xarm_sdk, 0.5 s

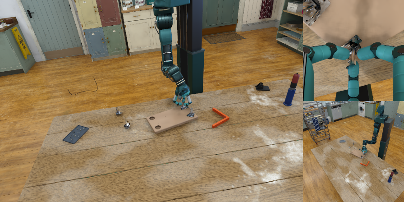R 142 331 53, -2 -2 -100, 33 -94 1, 15, tips 0 -16 137, 14 8 136, -14 8 136. Base. Camera 703 1308 870, -27 -78 -56, -91 40 -11
arm.set_servo_cartesian([142.4, 331.0, 52.5, 179.2, 1.3, 19.3])
arm.set_gripper_position(89)
arm.move_thumb(0.0, -16.1, 136.5)
arm.move_index(13.9, 8.0, 136.0)
arm.move_middle(-13.7, 7.9, 136.3)
base.move(0.0, 0.0, 0.0)

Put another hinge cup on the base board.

arm.set_servo_cartesian([142.4, 331.4, 75.8, 179.2, 1.3, 19.3])
arm.set_gripper_position(127)
arm.move_thumb(0.0, -19.5, 136.5)
arm.move_index(16.6, 9.9, 136.1)
arm.move_middle(-16.2, 9.6, 136.2)
base.move(-0.1, 0.0, 0.0)
